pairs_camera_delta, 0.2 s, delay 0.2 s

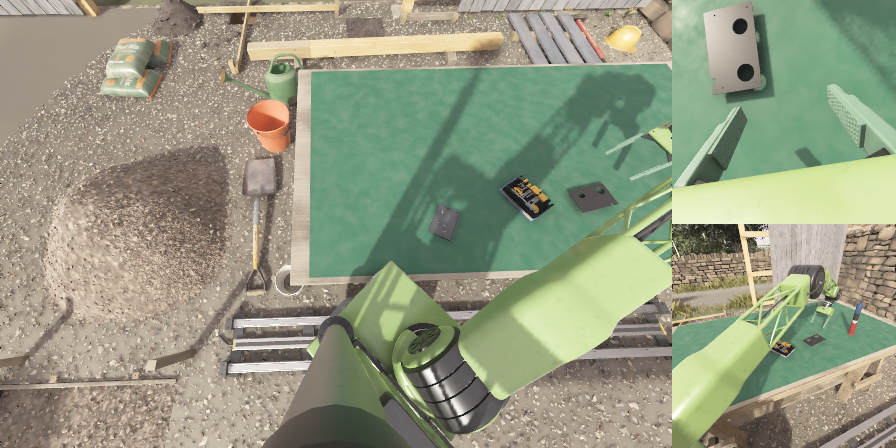R 992 -208 778, -51 47 72, -32 -88 34, 102. Base. Camera 713, 0 -36 -93

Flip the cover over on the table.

position x=+11 y=+49 z=-19 rotation rx=-1.1 ry=-2.9 rz=+4.8 | base forward=+0 left=+0 turn_left=+0.0
